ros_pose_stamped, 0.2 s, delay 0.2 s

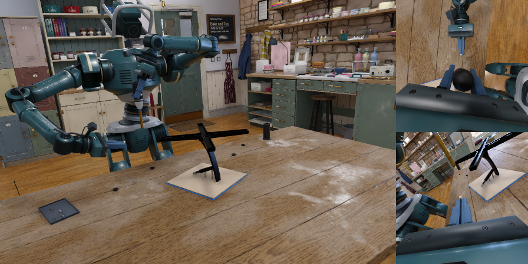R 401 -190 192, -12 96 -26, 96 4 -28, 2. L 411 -110 380, -5 -42 -90, -99 12 1, 34. Base. Camera 1445 -425 515, -84 47 -27, 50 86 -6
right_pose: {position: {x: 0.4007, y: -0.1902, z: 0.1916}, orientation: {x: -0.608, y: -0.512, z: -0.329, w: 0.510}}
right_gripper: {position: 0.0017}
left_pose: {position: {x: 0.4108, y: -0.1098, z: 0.3802}, orientation: {x: 0.649, y: -0.728, z: 0.143, w: 0.165}}
left_gripper: {position: 0.0343}
base: {forward: 0.0000, left: 0.0000, turn_left: 0.000}

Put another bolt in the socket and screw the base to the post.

right_pose: {position: {x: 0.4040, y: -0.1460, z: 0.2130}, orientation: {x: -0.436, y: -0.644, z: -0.340, w: 0.529}}
right_gripper: {position: 0.0004}
left_pose: {position: {x: 0.3980, y: -0.1368, z: 0.3747}, orientation: {x: 0.654, y: -0.724, z: 0.145, w: 0.165}}
left_gripper: {position: 0.0000}
base: {forward: 0.0000, left: 0.0001, turn_left: 0.000}
